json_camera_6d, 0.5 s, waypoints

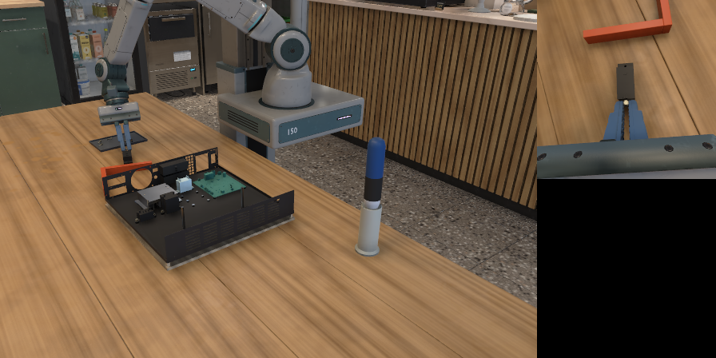R -408 -92 1387, 20 98 -1, -94 19 -27, 6. Base. Camera 1304, 0 -90 -43
{"arm": {"position": [-0.408, -0.092, 1.387], "rotation": [0.266, -0.068, -0.962, -0.944, 0.186, -0.274], "gripper": 0.006}, "base": [0.000, 0.000, 0.000]}

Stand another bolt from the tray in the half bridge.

{"arm": {"position": [-0.409, -0.091, 1.387], "rotation": [0.266, -0.068, -0.962, -0.944, 0.186, -0.274], "gripper": 0.000}, "base": [0.000, 0.000, 0.000]}
